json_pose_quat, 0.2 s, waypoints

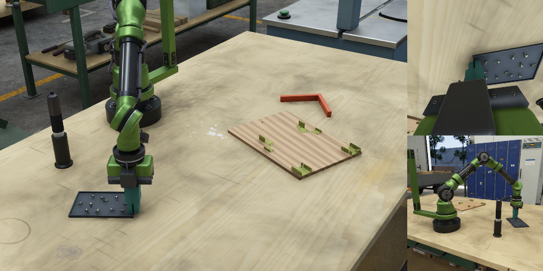R 333 -358 776, 0 -1 -100, -83 -56 1, 3. Camera 1064 -1059 1503, -53 70 -48, 80 59 -2
{"arm": {"position": [0.333, -0.358, 0.776], "rotation": [0.005, 0.884, -0.467, 0.002], "gripper": 0.003}}

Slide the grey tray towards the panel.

{"arm": {"position": [0.344, -0.332, 0.774], "rotation": [0.002, 0.919, -0.395, 0.000], "gripper": 0.000}}
